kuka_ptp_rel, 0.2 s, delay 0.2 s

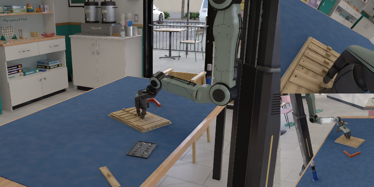R joints 51 -8 106 -16 -60 28, 341 -375 40, 4 -5 -100, 26 -96 6, 4, tips 19 39 149, 21 73 150, 8 52 87, -13 48 79. Torso joints 705. Base. Camera 741 1207 637, -23 -93 -28, -97 24 -1

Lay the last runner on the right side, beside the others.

PTP_REL {A1 0.00, A2 0.14, A3 1.15, A4 0.19, A5 -1.24, A6 -0.41}
SET_middle({middle_x -0.3, middle_y 0.9, middle_z 0.8})
